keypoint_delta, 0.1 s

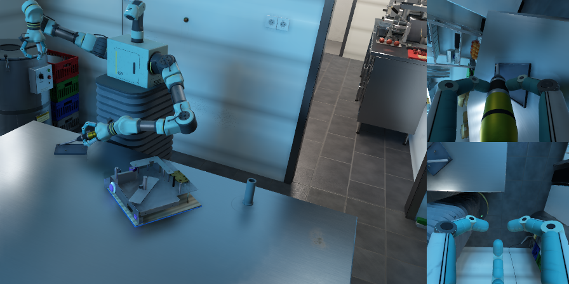R -820 677 2048, 1 100 0, -65 0 76, 36, tips 0 -26 133, 23 13 133, -22 13 133. L -515 955 1776, -88 45 16, 44 62 65, 28, tips 0 22 133, 17 -12 131, -22 -7 131. Base. Camera 1025, 5 46 89, 99 -11 0

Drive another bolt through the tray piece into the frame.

R500500500503500497497500503t500500500i501500500m500500500 L506495499494491491507510509t500485489i478512484m523507482 B500500500
